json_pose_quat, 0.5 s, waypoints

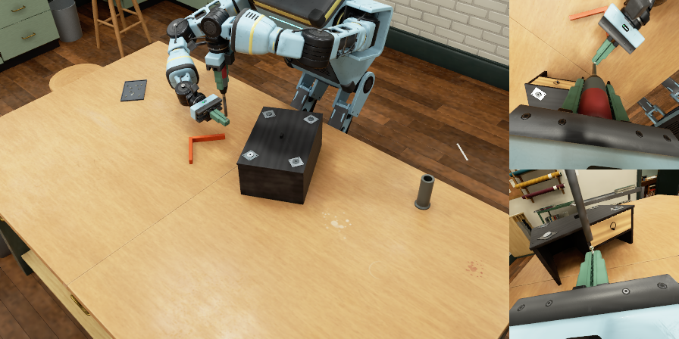R 523 27 119, 0 99 -13, 100 0 0, 2. L 523 39 284, 0 1 -100, -90 -43 0, 36. Base. Camera 1449 1183 1210, -50 -55 -67, -70 71 -6
{"right": {"position": [0.523, 0.027, 0.119], "rotation": [0.467, -0.532, -0.530, -0.468], "gripper": 0.002}, "left": {"position": [0.523, 0.039, 0.284], "rotation": [0.003, -0.844, 0.536, 0.002], "gripper": 0.036}, "base": [0.000, 0.000, 0.000]}

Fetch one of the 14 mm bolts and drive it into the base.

{"right": {"gripper": 0.000}, "left": {"position": [0.522, 0.039, 0.272], "rotation": [0.003, -0.864, 0.504, 0.001], "gripper": 0.001}}
